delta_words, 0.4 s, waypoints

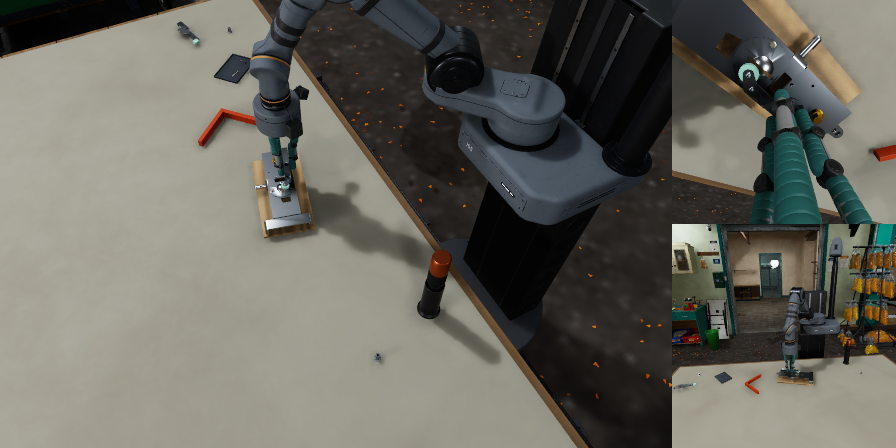R -139 965 878, 0 100 0, -99 0 -15, 23. Base. Camera 1025, -1 81 59, 100 2 0

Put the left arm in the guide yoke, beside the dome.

R down 2 tipaway 0 close 5 B500500500
